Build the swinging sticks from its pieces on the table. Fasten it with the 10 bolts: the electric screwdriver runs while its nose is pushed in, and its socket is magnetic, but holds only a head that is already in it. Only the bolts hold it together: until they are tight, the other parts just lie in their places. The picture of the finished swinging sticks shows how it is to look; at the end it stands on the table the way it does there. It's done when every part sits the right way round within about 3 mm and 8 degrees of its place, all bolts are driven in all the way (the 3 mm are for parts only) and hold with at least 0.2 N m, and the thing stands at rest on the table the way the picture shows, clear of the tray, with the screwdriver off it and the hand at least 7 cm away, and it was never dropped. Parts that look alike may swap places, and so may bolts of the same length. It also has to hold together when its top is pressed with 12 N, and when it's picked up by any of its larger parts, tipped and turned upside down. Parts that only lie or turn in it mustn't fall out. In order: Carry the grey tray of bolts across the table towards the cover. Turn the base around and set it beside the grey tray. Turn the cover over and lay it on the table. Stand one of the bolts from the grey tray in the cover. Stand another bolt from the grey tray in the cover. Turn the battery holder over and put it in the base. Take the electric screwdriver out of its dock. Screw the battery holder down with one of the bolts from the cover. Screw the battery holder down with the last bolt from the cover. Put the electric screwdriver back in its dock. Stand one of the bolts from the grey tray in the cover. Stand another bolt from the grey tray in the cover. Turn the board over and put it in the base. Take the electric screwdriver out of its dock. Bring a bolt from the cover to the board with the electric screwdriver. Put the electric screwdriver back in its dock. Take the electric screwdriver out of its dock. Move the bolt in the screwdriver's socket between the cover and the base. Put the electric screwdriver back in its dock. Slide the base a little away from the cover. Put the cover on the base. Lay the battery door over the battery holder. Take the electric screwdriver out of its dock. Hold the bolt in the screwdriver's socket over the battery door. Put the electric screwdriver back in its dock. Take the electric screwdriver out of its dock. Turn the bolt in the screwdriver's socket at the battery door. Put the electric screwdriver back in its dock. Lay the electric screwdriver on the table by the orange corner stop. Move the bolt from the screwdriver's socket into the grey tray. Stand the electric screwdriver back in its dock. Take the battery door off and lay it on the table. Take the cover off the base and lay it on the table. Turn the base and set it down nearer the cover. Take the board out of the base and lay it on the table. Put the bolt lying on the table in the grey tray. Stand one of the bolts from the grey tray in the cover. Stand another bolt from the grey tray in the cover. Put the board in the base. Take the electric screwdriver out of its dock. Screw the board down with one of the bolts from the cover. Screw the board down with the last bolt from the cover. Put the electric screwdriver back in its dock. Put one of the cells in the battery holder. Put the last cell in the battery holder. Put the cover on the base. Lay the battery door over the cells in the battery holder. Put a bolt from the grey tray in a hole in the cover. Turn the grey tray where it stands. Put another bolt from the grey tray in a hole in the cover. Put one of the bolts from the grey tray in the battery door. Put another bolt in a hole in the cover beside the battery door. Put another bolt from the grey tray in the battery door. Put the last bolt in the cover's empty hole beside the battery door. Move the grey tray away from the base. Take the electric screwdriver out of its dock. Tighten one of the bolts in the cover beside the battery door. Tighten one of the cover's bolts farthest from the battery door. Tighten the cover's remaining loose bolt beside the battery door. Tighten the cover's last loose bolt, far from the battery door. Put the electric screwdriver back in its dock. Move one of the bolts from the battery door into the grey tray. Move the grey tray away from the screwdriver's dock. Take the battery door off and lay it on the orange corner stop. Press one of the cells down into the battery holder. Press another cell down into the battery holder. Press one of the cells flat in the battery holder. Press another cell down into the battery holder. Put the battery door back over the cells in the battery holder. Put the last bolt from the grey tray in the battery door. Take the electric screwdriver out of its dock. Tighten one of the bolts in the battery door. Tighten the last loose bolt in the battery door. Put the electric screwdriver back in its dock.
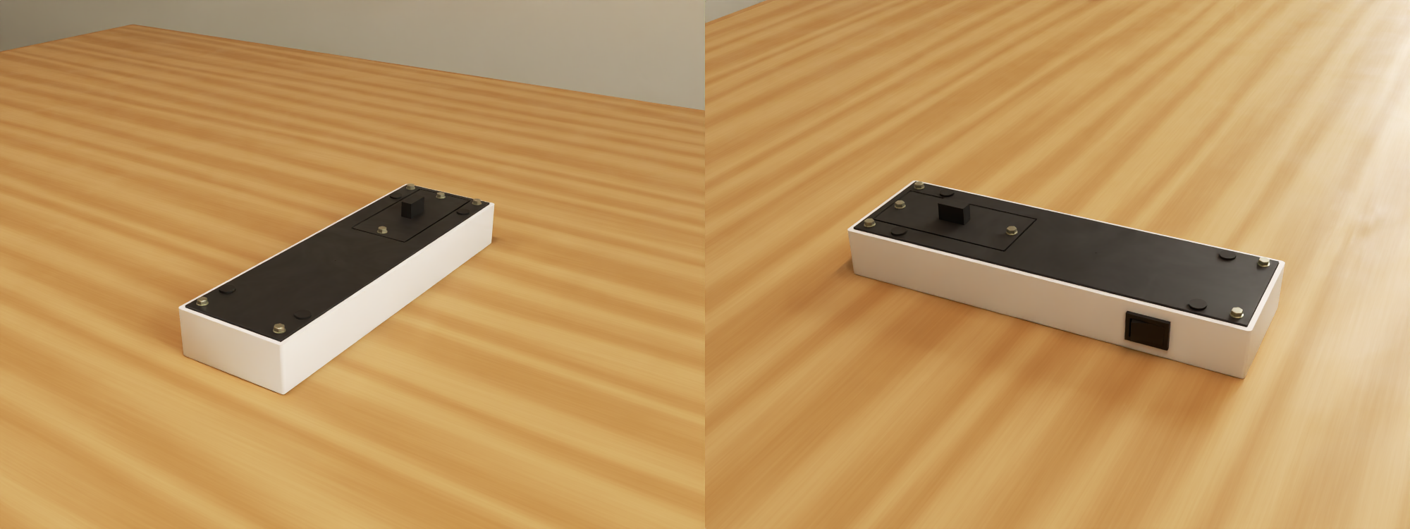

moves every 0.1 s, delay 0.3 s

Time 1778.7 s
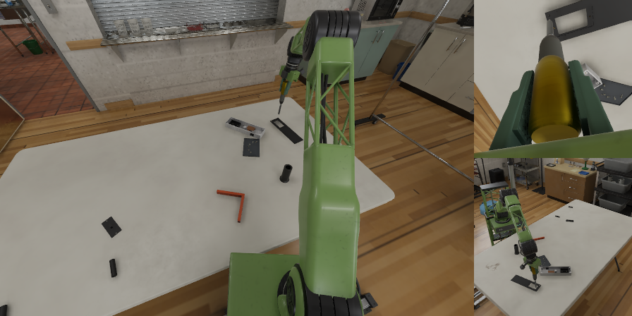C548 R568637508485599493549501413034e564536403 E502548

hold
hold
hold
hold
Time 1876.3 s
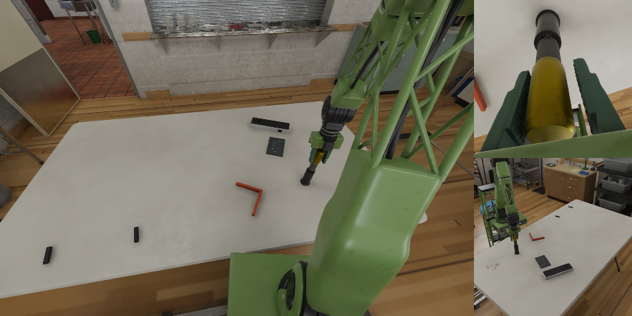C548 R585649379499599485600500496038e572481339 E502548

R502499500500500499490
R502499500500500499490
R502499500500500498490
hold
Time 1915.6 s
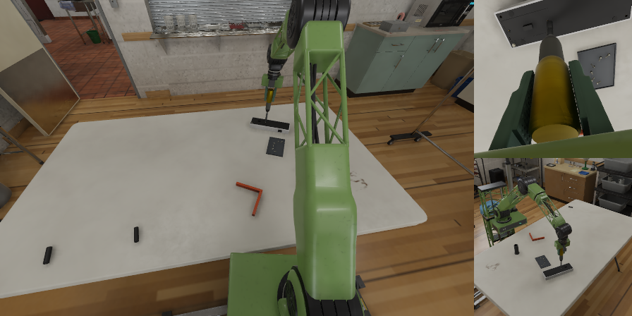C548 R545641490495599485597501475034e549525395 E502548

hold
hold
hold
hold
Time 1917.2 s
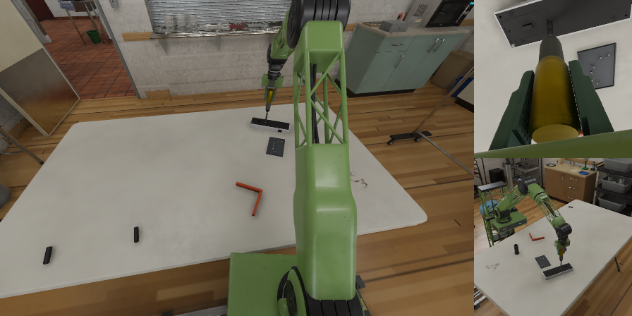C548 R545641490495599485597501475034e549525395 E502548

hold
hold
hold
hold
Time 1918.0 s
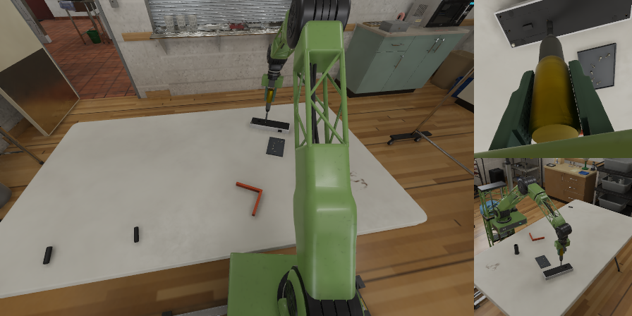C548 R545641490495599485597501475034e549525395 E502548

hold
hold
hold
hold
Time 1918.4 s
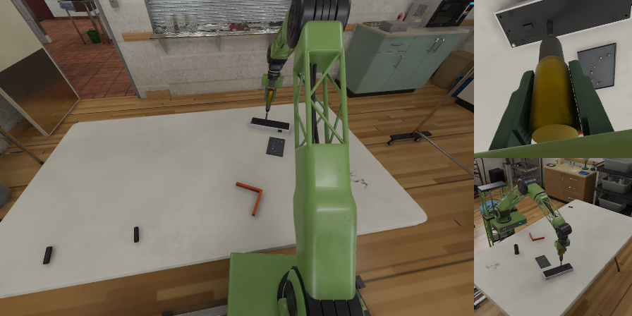C548 R545641490495599485597501475034e549525395 E502548

hold
hold
hold
hold
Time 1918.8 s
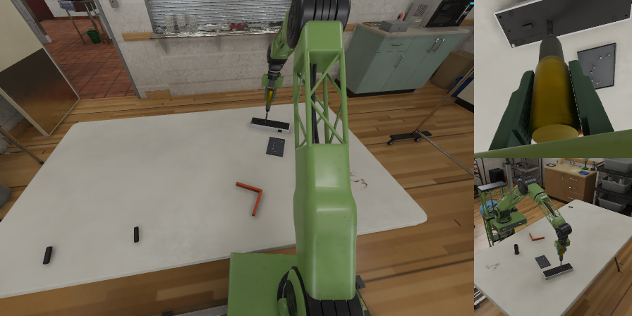C548 R545641490495599485597501475034e549525395 E502548

hold
hold
hold
hold
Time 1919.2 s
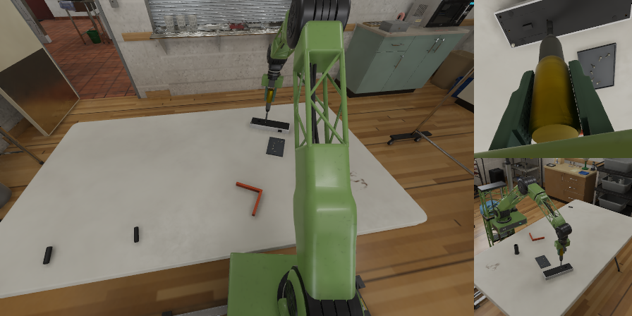C548 R545641490495599485597501475034e549525395 E502548

R501499500
R501498500
R500496501
R499497502
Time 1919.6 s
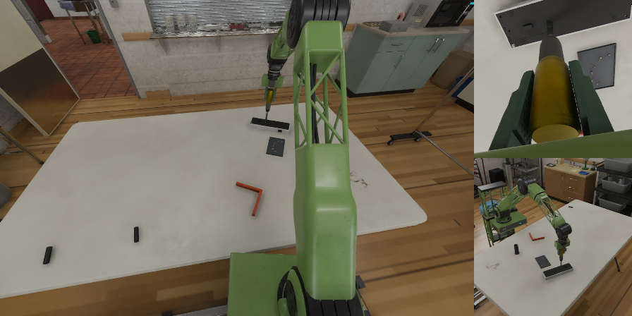C548 R545641490495599485597501475034e549524395 E502548

hold
R500499501
hold
hold
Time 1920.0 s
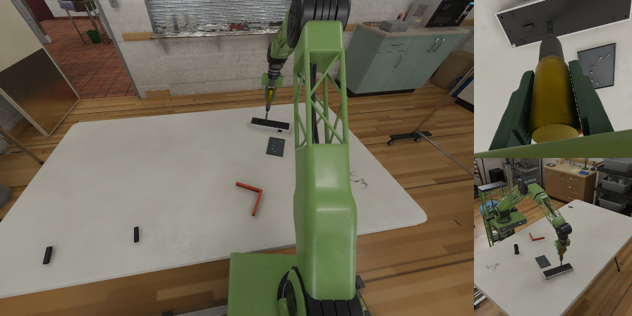C548 R545640490495599485597501475034e549525395 E502548

hold
hold
hold
hold
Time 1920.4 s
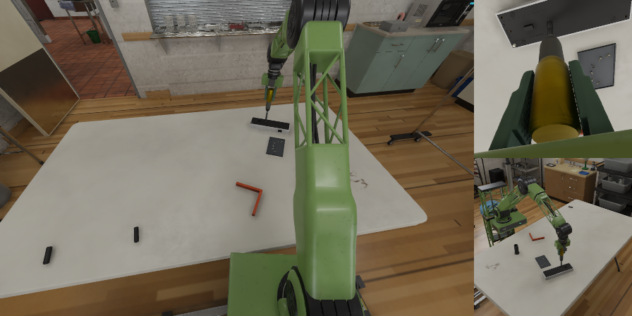C548 R545640490495599485597501475034e549525395 E502548

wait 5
R499500499
hold
hold
hold
hold
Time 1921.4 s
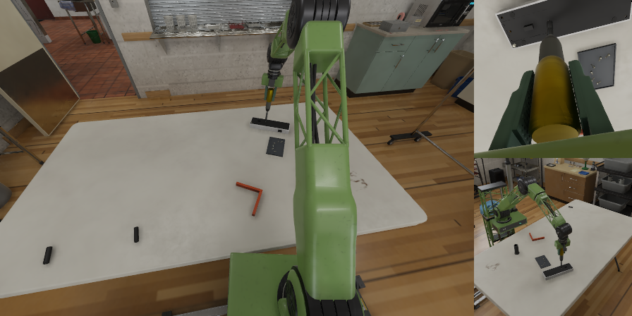C548 R545640490495599486597501475034e549525395 E502548

hold
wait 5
R501500500
hold
R500501500
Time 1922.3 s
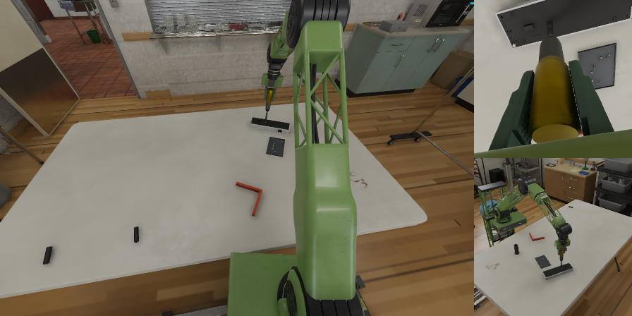C548 R545640490495599486597501475034e549525395 E502548

hold
R500500500
hold
hold
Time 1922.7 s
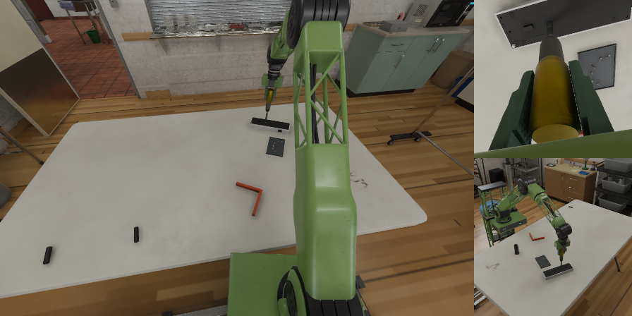C548 R545641490495599486597501475034e549525395 E502548

hold
hold
hold
hold
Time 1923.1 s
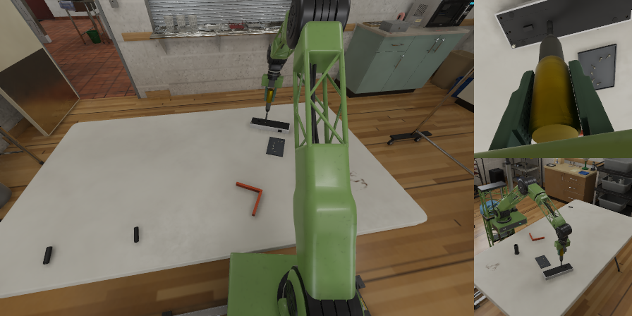C548 R545641490495599486597501475034e549525396 E502548

hold
hold
hold
hold
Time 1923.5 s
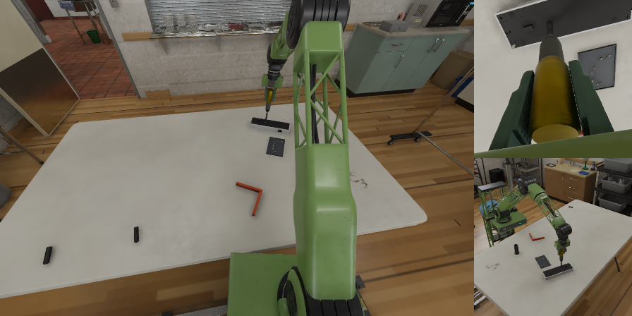C548 R545641490495599486597501475034e549525396 E502548

R500500499
hold
R500500500
R500501500
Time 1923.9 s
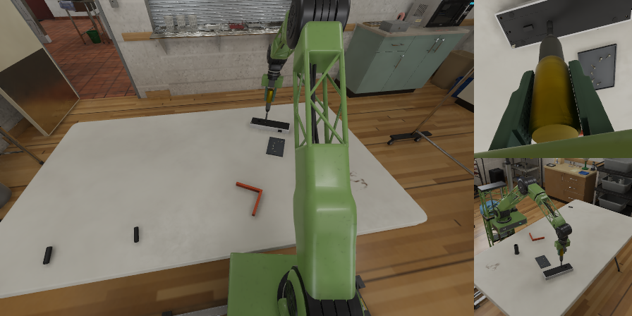C548 R545641490495599486597501475034e549525396 E502548

hold
hold
hold
hold
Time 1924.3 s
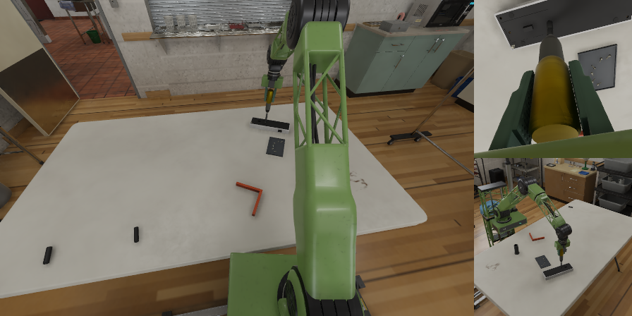C548 R545642490495599486597501475034e549525396 E502548

hold
hold
hold
hold
hold
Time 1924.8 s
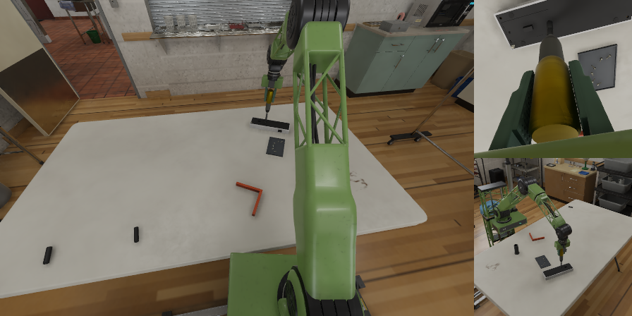C548 R545642490495599486597501475034e549525396 E502548

hold
hold
hold
hold
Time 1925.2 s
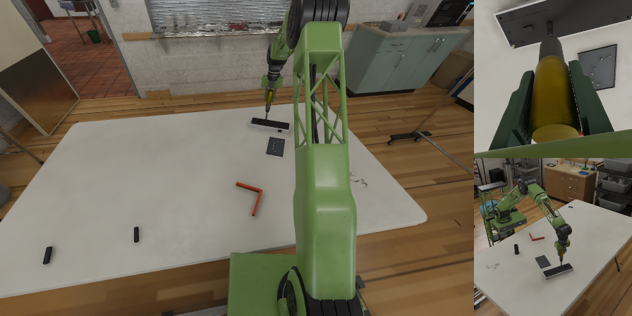C548 R545642490495599486597501474034e549525396 E502548

hold
hold
hold
hold
hold
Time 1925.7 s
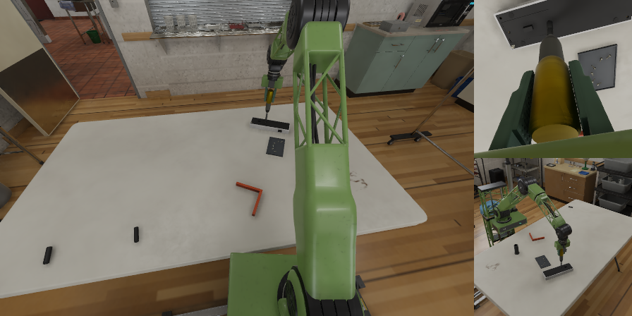C548 R545642490495599486597501474034e549525396 E502548

hold
hold
hold
hold
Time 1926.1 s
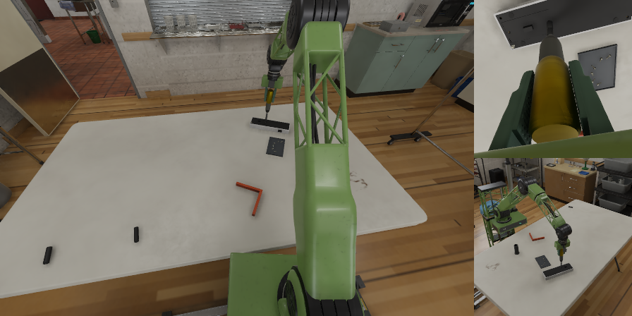C548 R545642490495599486597501475034e549525396 E502548

hold
hold
hold
hold
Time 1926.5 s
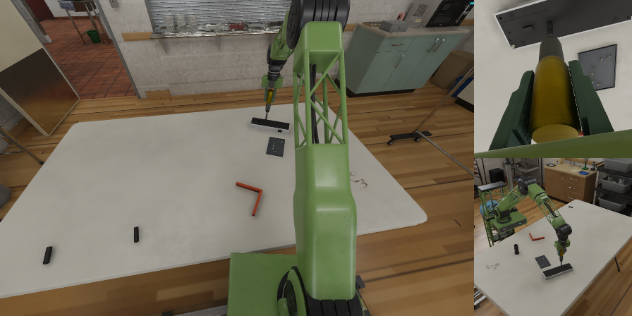C548 R545642490495599486597501474034e549525396 E502548

hold
hold
hold
hold
